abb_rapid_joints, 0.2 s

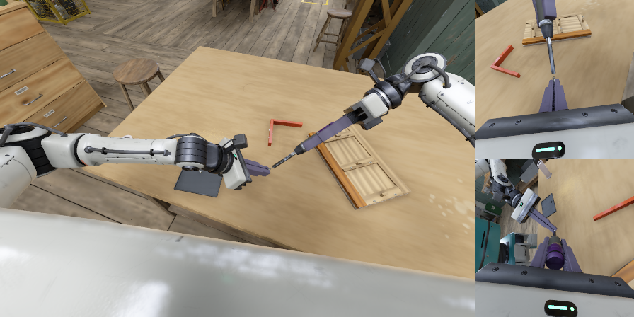R joints 64 45 -62 79 -61 90 -23, 457 -145 159, -30 68 -66, 70 -32 -64, 29. L joints 60 40 -89 120 42 -41 -155, 409 -37 63, 31 -66 -69, -91 -42 0, 2. Torso joints 336. Base. Camera 140 10 532, 54 8 -84, 14 -99 0
T_ROB_R: MoveAbsJ [64.3,45.0,-61.8,79.0,-61.1,90.0,-23.4], vmax, fine, tool0;
T_ROB_R: g_MoveTo 29.4;
T_ROB_L: MoveAbsJ [59.5,40.1,-89.3,120.1,42.4,-41.3,-155.1], vmax, fine, tool0;
T_ROB_L: g_MoveTo 1.9;
Set_torso [336.3];
Set_base [0.0,0.0,0.0];

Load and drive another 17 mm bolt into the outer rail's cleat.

T_ROB_R: MoveAbsJ [64.3,45.1,-61.7,79.1,-61.0,90.0,-23.4], vmax, fine, tool0;
T_ROB_R: g_MoveTo 0.0;
T_ROB_L: MoveAbsJ [60.3,39.6,-89.3,120.0,43.3,-41.5,-155.4], vmax, fine, tool0;
T_ROB_L: g_MoveTo 0.4;
